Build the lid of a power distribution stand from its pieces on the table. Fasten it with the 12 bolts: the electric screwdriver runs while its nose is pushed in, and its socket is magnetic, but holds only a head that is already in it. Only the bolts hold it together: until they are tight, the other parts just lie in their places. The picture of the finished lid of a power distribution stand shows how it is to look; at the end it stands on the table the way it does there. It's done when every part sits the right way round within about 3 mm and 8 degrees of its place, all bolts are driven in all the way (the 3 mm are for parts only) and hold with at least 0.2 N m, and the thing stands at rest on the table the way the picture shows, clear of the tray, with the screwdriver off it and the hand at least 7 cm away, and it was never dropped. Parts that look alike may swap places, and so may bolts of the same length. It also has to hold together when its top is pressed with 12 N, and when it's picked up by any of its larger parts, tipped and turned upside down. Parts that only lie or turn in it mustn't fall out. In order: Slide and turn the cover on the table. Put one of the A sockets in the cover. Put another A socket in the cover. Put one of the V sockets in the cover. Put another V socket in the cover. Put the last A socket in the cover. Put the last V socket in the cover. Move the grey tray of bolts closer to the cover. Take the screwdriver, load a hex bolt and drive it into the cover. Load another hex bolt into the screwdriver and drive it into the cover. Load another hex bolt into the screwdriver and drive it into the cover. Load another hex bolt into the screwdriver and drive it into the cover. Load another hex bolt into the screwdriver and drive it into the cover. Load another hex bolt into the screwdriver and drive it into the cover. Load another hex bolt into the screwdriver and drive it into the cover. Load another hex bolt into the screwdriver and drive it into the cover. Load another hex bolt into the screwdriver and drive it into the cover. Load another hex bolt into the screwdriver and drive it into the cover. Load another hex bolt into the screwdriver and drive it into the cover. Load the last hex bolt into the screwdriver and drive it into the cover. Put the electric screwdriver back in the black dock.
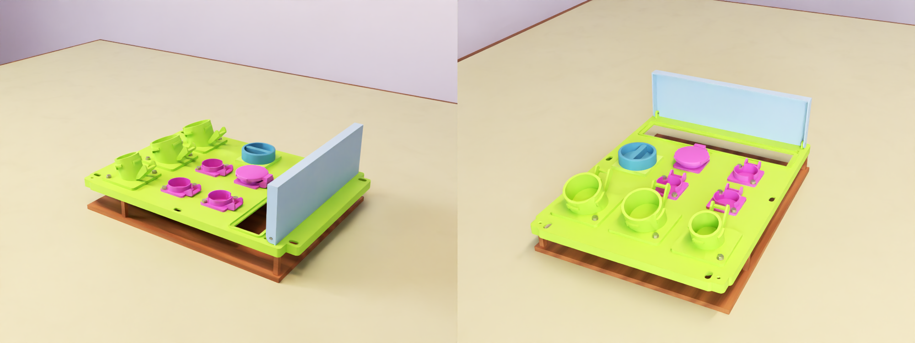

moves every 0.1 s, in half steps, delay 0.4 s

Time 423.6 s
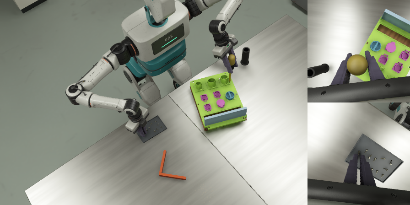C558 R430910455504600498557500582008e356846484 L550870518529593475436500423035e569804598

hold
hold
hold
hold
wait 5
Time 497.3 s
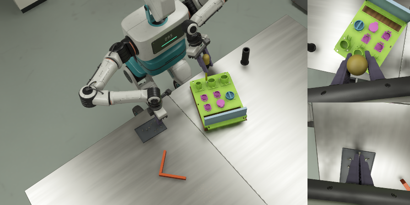C558 R451908471499600501552501415002e377834472 L519868521530593477439499420035e554791585

R594474529539492450500 L471482414478480539500
R584472525537494454500 L472486425483482536500
R567470520528496462500e514522493 L477492443487486528500
R543472514516498477500 L481506465493492514500
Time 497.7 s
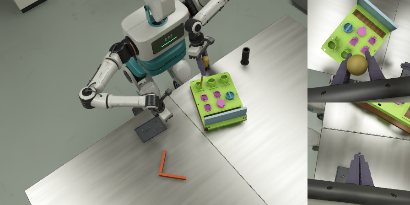C558 R468902476525593528558508419002e377838471 L514862509515594470449481416035e555793584

R523478509506500491500 L486514483496498505500
R509490506 L491510494
L497502499
hold
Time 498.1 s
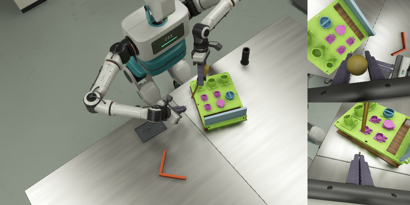C558 R486895482550570551565508425002e380844469 L509860493496591459469460414035e558798580

R497498499
hold
R500500500
hold
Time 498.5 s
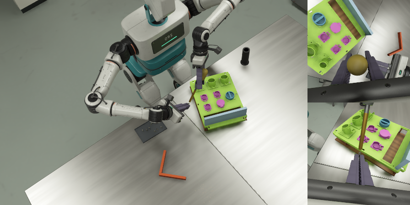C558 R489892483553566553566508425002e381844469 L507862491495590458471458414035e558799578

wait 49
R504494502498506497500
R506488506495512496500
R506488506
R506490506497504499500
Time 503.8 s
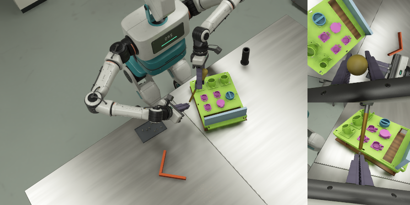C558 R489892483553566553566508425002e381844469 L507862491495590458471458414035e558799578

R505494504
R501494502500498500500
R501496502506490501500
R502498503509484503500
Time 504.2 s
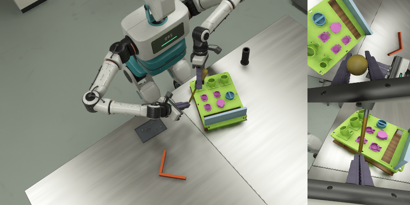C558 R490890483557567549562505421002e379843470 L507862491495590458470458414035e558799578

R502498503511480505500
R502496503509480506500
R501498502501494502500
R503498501495512496500
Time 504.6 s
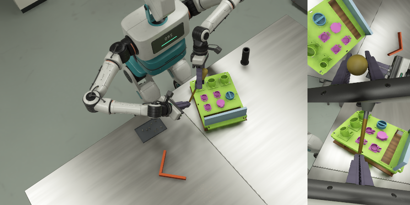C558 R490890484555567550563506423002e380843469 L507862491495590458470458414035e558799578

R500496500496514493500
hold
hold
hold
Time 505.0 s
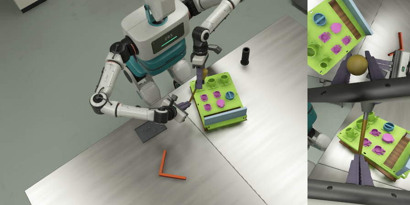C558 R491889484546566560572513431002e387844467 L507862491495591458470459414035e558799578

hold
R501498502500500500500
hold
hold
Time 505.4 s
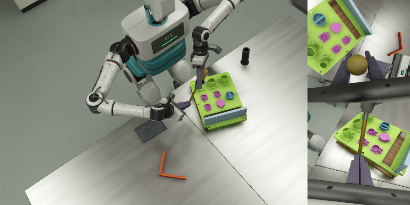C558 R491889484552566554567508426001e383844468 L507862491495591458470458414035e558799578

hold
hold
hold
hold
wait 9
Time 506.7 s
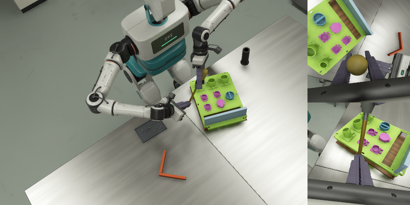C558 R491889484552566554567509426001e383844468 L507862491495591458470458414035e558799578

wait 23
L500498500498500501500
hold
hold
hold
hold
hold
